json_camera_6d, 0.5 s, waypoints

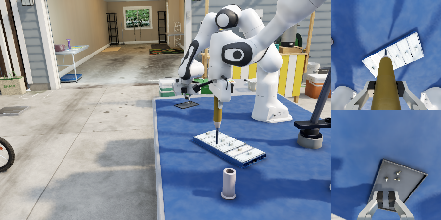R 153 -86 1828, 3 95 32, 80 17 -57, 9. L 218 -28 1075, 2 94 33, -8 -32 94, 35. Camera 1322, -3 -95 -33
{"right": {"position": [0.153, -0.086, 1.828], "rotation": [0.593, -0.279, 0.755, 0.805, 0.168, -0.569], "gripper": 0.009}, "left": {"position": [0.218, -0.028, 1.075], "rotation": [-0.996, 0.047, -0.070, -0.081, -0.324, 0.942], "gripper": 0.035}}

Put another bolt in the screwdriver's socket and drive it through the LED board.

{"right": {"position": [0.153, -0.086, 1.828], "rotation": [0.593, -0.279, 0.756, 0.805, 0.168, -0.569], "gripper": 0.009}, "left": {"position": [0.220, -0.023, 1.078], "rotation": [-0.997, 0.047, -0.069, -0.080, -0.325, 0.942], "gripper": 0.025}}
